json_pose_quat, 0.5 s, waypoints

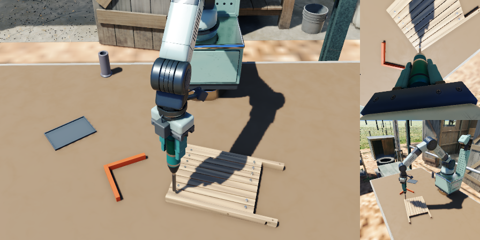R 531 -105 204, 0 0 -100, 66 75 1, 37. Camera 1209 -91 915, -74 0 -67, 1 100 0
{"arm": {"position": [0.531, -0.105, 0.204], "rotation": [0.002, 0.350, 0.937, 0.002], "gripper": 0.037}}

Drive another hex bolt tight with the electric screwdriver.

{"arm": {"position": [0.527, -0.101, 0.200], "gripper": 0.000}}
